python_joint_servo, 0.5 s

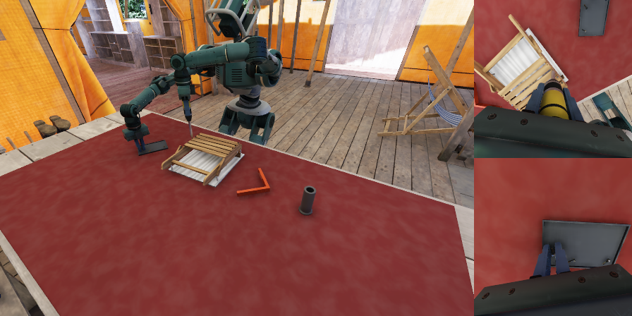R joints 70 23 -72 50 -110 85 129, 606 -222 15, 0 0 -100, -97 24 0, 10. L joints 115 15 -108 86 -65 82 20, 469 25 226, 0 0 -100, -71 -71 0, 34. Torso joints 331. Base. Camera 1087 734 598, -67 -48 -57, -57 82 -2
right.servo_j([1.227, 0.396, -1.262, 0.871, -1.925, 1.491, 2.248])
right.gripper.move(0.010)
left.servo_j([2.009, 0.260, -1.884, 1.503, -1.132, 1.424, 0.355])
left.gripper.move(0.034)
torso.move(0.331)
base.move(0.000, 0.000, 0.000)

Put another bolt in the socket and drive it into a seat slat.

right.servo_j([1.225, 0.395, -1.263, 0.869, -1.927, 1.488, 2.248])
left.servo_j([2.009, 0.266, -1.884, 1.508, -1.133, 1.422, 0.353])
left.gripper.move(0.000)
